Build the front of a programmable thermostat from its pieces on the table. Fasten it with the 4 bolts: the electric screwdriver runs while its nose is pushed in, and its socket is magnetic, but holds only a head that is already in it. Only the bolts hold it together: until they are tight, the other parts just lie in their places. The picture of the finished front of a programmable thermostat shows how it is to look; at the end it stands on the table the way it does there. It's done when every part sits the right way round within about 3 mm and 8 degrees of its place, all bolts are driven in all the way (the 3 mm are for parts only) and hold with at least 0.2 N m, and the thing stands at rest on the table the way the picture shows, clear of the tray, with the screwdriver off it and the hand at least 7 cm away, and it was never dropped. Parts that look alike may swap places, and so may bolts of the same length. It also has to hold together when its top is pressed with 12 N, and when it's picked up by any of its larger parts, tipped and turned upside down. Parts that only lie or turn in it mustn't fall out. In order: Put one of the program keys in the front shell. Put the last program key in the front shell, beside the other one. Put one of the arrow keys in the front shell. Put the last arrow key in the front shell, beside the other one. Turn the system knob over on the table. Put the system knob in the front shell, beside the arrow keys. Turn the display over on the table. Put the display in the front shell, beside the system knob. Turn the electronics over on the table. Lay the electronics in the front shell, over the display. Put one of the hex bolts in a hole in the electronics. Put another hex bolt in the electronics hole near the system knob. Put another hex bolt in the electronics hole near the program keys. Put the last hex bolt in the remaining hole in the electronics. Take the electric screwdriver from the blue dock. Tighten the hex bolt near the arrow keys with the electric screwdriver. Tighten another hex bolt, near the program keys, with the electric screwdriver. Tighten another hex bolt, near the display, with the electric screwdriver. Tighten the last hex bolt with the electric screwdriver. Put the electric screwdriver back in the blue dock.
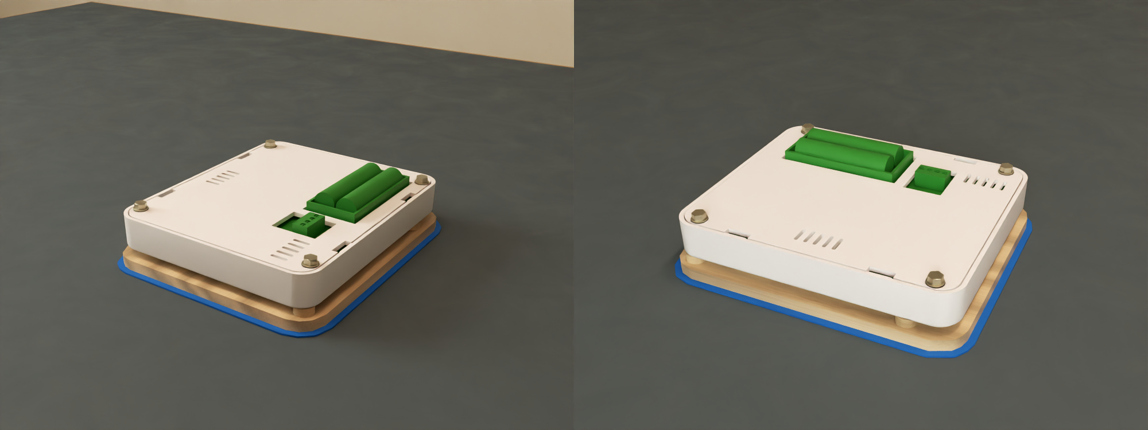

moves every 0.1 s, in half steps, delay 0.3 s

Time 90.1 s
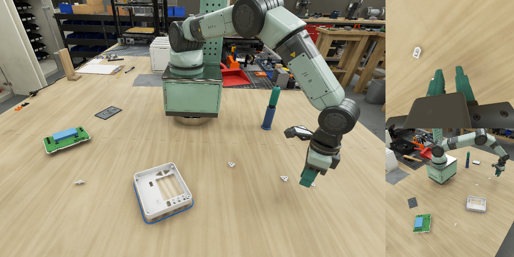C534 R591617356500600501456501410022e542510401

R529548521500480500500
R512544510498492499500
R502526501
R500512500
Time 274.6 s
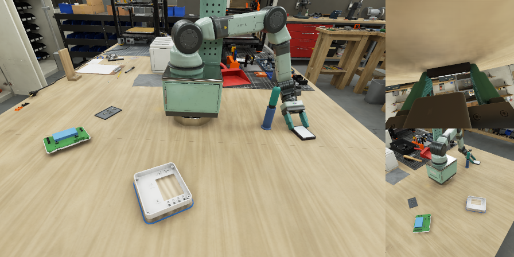C534 R628629446517558420598500520068e582523492

hold
hold
hold
hold
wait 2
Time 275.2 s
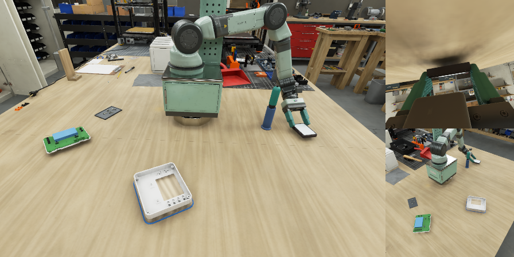C534 R628626446517558420598500520068e581519492

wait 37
R498484499
R498462499
R500440500502500501500
R501428498504500501500
R502420491509500502500
R502418484513500503500
R503428467528502507500
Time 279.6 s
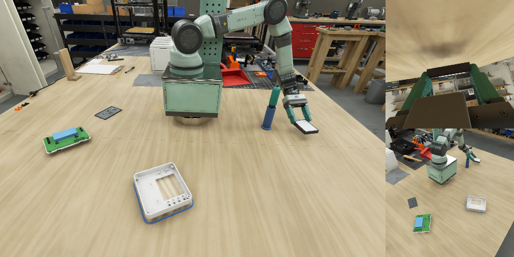C534 R627619446517558420598500521068e580513492

R504444450545502511500
R502468437560502512500
R497490433567500512500
R483504441568500514500
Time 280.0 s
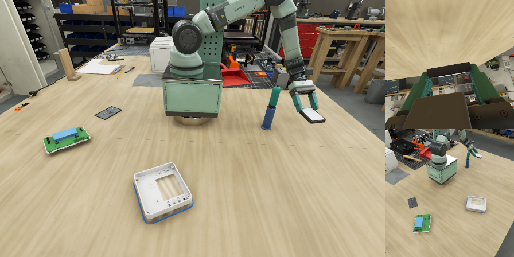C534 R628603443515567428598500520068e574495483

R467504448571500513500
R444504458576500514500
R424502470576500514500
R405500481574500513500
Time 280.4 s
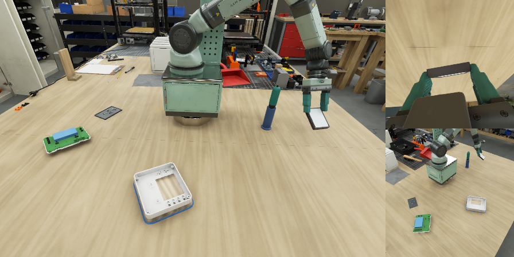C534 R627599430507593465598500520068e565486450

R395498490571500513500
R388498500566500514500
R390500507558500513500
R394512505552500511500
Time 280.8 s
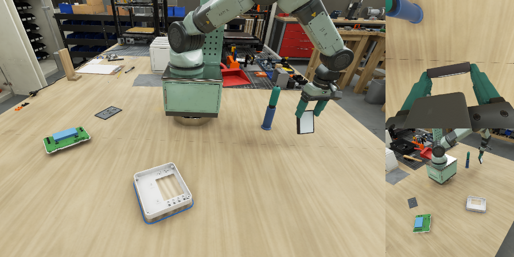C534 R612599423498599516598499520068e549492417

R407530505547500509500
R429548505535500507500
R455560502521498506500
R474558500510498503500
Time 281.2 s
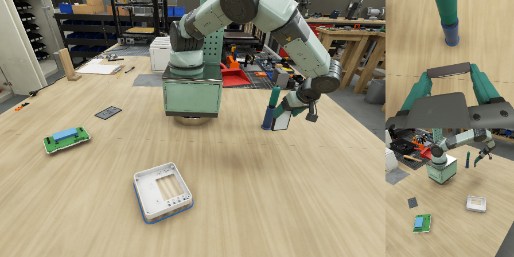C534 R589599423490583555598499519068e530502398

R487550500504500501500
R494534501
hold
hold
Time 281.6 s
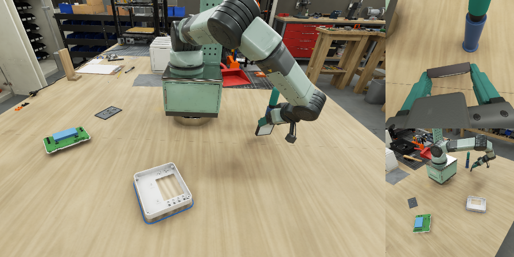C534 R579610424487571569598499520068e525515390

hold
hold
hold
hold
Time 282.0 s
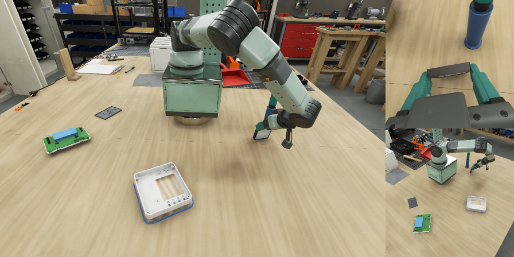C534 R578614424487571570598499520068e525518390

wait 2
R502502491
R507508475496500499500
R511514460488500498500
R512520453480500497500
R511526455472500493500
R510532459465500490500
